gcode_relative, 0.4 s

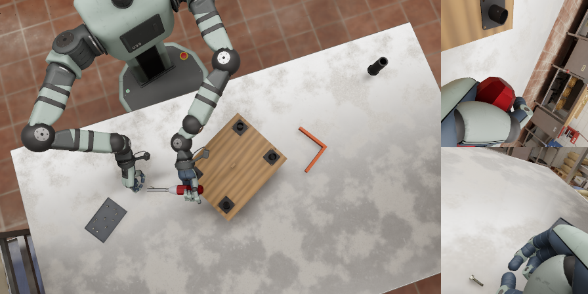R 502 -302 46, 40 24 -88, 57 -82 3, 0, tips 14 31 91, 16 48 92, 5 36 62, -8 34 55. L 680 -170 263, 77 -50 40, -45 2 89, 0, tips 31 -53 87, 16 -29 61, 4 -28 60, -7 -25 56. Base. Camera 725 -89 1418, -13 8 -99, 55 83 0

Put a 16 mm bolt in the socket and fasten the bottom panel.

T1 G91 G1 X-3.3 Y-0.4 Z-11.6 A1.0 B1.1 C-0.8 S0.0
T2 M100 (middle) 1.1 0.0 -0.1
